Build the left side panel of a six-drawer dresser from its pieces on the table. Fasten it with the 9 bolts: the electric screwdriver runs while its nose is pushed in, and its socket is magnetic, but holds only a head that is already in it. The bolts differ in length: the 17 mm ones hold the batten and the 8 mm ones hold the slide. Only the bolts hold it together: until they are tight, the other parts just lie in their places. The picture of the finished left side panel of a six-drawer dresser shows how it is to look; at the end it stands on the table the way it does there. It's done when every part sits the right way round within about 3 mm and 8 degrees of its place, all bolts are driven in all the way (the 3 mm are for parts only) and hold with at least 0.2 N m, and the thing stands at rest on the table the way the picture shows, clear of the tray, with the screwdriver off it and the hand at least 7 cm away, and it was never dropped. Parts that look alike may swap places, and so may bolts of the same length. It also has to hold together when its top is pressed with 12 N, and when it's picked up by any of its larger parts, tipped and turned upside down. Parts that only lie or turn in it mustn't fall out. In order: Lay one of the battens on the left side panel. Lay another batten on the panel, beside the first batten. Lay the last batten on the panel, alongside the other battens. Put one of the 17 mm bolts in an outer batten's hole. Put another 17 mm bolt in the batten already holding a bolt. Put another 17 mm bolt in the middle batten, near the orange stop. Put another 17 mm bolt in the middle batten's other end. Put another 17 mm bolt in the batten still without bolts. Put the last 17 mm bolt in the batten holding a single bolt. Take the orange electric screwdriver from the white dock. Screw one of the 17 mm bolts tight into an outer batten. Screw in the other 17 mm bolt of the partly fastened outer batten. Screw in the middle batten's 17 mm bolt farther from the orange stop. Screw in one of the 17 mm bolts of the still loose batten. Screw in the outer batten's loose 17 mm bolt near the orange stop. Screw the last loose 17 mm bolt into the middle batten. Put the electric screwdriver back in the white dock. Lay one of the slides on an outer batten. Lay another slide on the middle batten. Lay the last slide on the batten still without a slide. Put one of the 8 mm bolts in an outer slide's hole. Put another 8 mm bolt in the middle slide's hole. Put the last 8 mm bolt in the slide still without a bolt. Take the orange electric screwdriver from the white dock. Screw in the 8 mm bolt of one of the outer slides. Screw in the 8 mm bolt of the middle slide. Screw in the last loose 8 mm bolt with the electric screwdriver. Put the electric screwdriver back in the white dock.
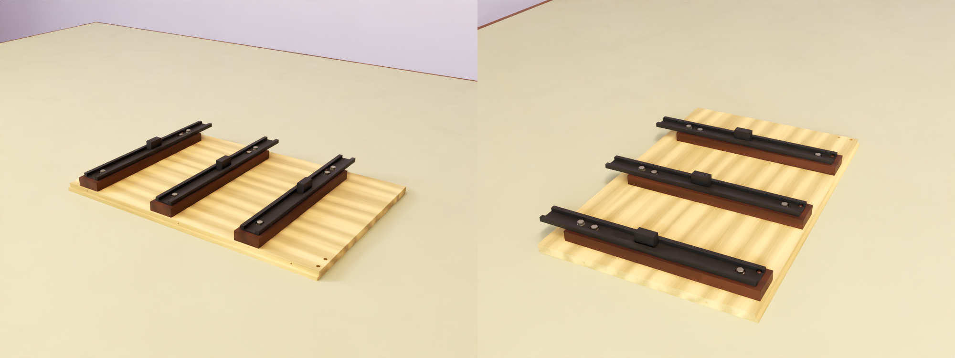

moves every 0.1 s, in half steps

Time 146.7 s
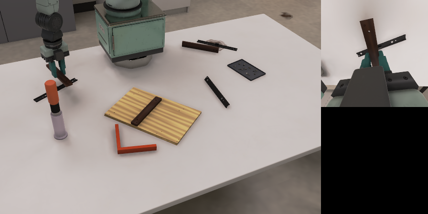C539 R407705549500600500419499442026e418566562

R595500457502552499500
R597502453502550499500
R599502452499550498500
R601502455499550498500
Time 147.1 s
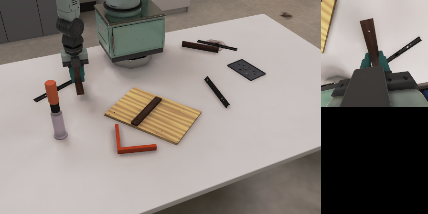C539 R428705539500600500403500477026e435566551

R600504463500548500500
R604506465500548500500
R604508472500546500500
R602510478499546498500
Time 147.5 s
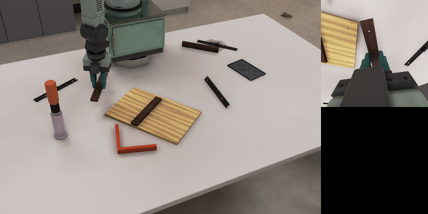C539 R450706532500600500401500513026e454567543

R596514483499544498500
R588518490500542500500
R573520496500534500500
R555520499499526498500
